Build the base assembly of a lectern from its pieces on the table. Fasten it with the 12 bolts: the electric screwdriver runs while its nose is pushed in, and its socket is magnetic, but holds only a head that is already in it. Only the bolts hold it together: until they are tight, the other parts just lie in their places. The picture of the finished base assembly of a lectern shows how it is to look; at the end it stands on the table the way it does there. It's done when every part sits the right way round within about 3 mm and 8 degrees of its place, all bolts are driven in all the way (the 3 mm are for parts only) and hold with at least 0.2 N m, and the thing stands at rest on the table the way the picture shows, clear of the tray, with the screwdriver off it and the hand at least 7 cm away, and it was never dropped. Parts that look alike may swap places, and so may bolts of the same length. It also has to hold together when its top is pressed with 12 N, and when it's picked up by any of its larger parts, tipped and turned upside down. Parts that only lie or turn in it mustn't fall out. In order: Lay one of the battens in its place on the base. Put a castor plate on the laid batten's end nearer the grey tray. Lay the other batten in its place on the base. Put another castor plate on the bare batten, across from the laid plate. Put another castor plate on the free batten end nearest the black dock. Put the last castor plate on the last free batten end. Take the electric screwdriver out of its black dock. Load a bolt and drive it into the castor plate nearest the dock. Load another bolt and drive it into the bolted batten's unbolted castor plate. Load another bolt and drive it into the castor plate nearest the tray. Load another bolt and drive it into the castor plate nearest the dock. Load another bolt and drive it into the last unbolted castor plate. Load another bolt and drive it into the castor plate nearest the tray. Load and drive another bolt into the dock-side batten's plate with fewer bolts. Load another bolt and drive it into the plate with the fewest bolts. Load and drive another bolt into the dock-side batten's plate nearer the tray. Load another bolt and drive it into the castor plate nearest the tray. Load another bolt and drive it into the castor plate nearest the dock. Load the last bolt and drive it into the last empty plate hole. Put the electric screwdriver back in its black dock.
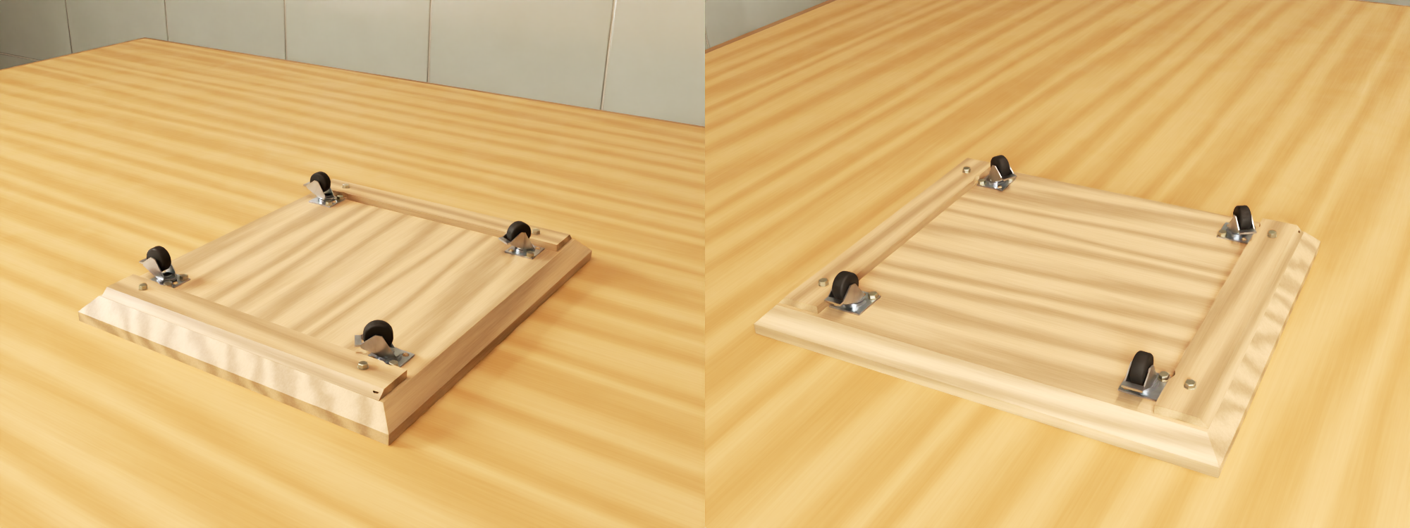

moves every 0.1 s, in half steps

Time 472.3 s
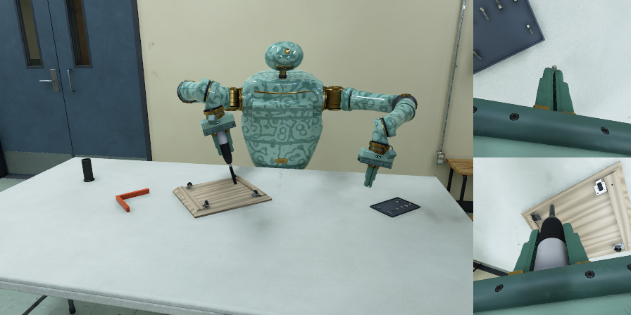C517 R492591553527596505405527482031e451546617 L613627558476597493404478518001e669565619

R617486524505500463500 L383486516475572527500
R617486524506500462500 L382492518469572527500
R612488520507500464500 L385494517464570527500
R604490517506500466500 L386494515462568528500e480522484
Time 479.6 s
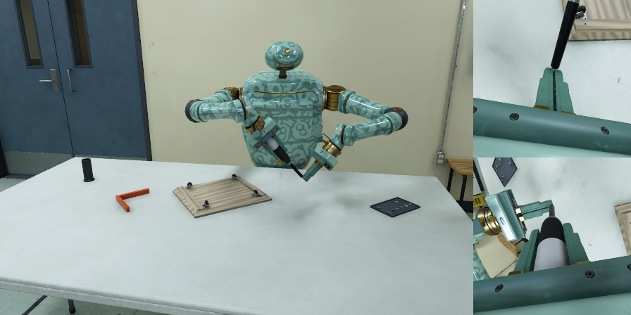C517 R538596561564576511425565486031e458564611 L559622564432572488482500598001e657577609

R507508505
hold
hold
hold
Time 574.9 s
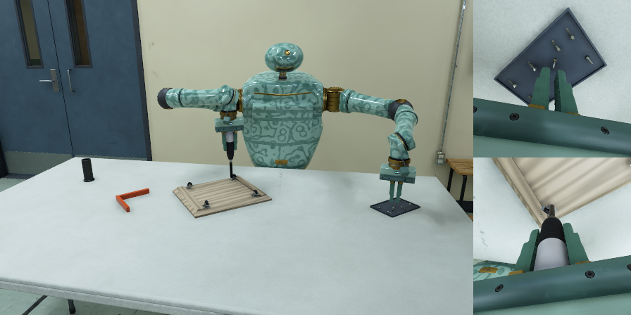C517 R491605609502600503402503482031e425556640 L637638546500600499409500542008e663569612

R501498503
R501500503
hold
hold
R499498502
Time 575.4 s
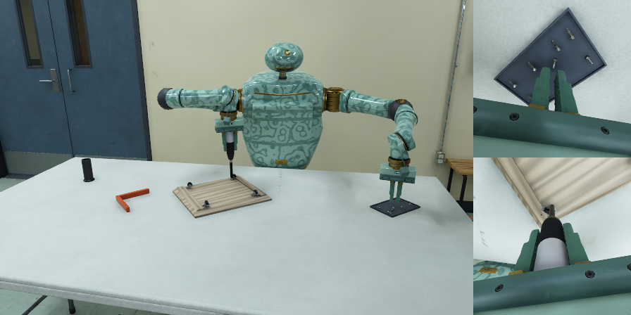C517 R491606609502600503402503482031e425556640 L637638546500600499409500542008e663569612

R499500502
hold
hold
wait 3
Re500520496
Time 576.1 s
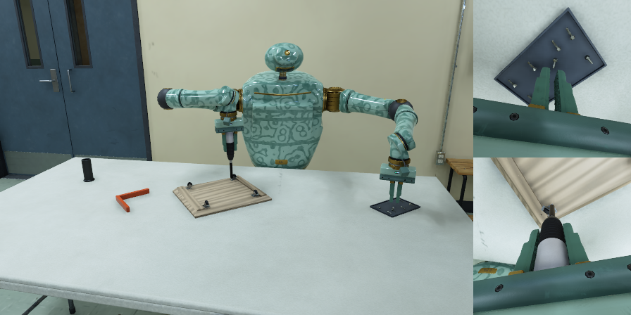C517 R491606609502600503402503482031e425556640 L637638546500600499409500542008e663569612

hold
hold
hold
hold
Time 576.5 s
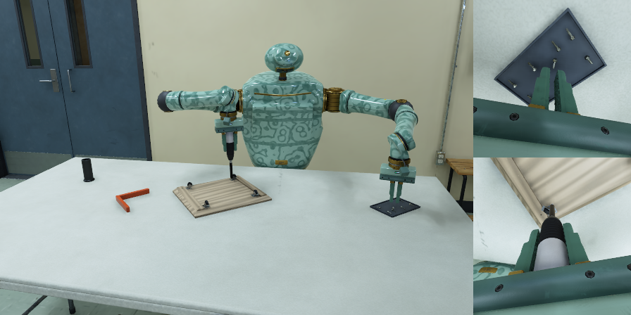C517 R491606609502600503402503482031e425559639 L637638546500600499409500542008e663569612

hold
hold
R502500501
R501504503
R499508502
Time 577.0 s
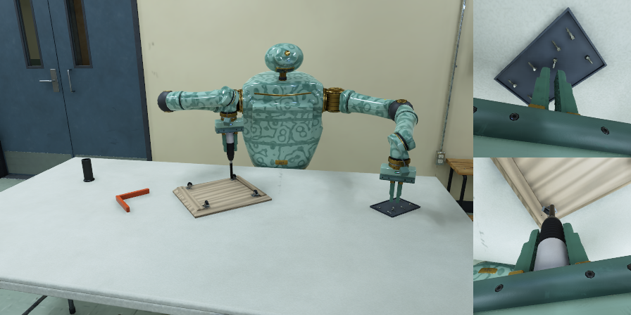C517 R491607609502600503402503482031e425559639 L637638546500600499409500542008e663569612

R499508502
R501508503
hold
R500506500
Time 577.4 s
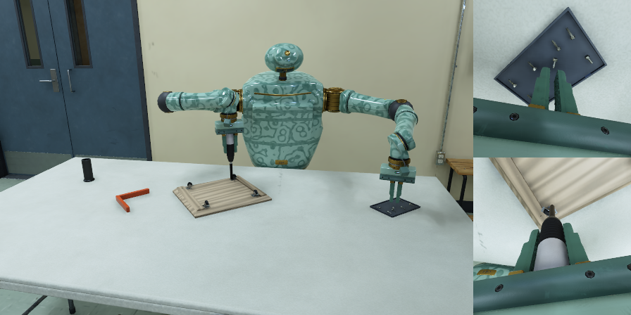C517 R491608609502600503402502482031e425559639 L637638546500600499409500542008e663569612

hold
hold
hold
Re500512500
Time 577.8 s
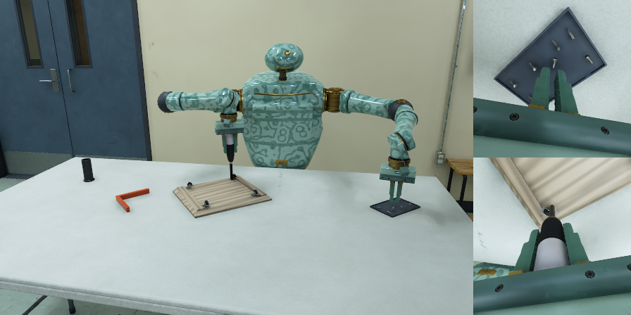C517 R491608609502600503402502482031e425559639 L637638546500600499409500542008e663569612

hold
R499506502 L498502499500496500500
R499508502 L496508499500494500500
L496510499500494500500
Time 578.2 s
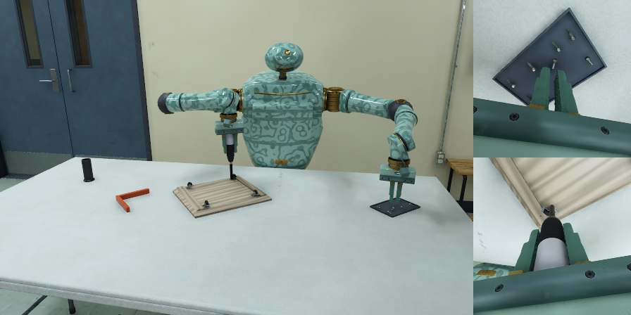C517 R491608609502600503402503482031e425561639 L636639546500600499408500540008e662570612

L499510502500494500500
L499510502
R500506500 L500510500
R500508500 L500508500
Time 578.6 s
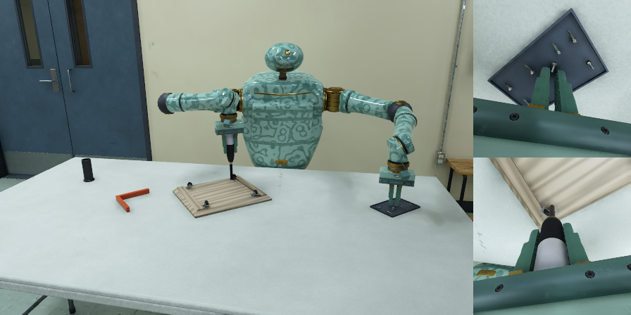C517 R491608609502600503402503482031e425561639 L636641546500600499407500537008e662571611

L500506500
L500506500
R499506502 L498506499
L500504500
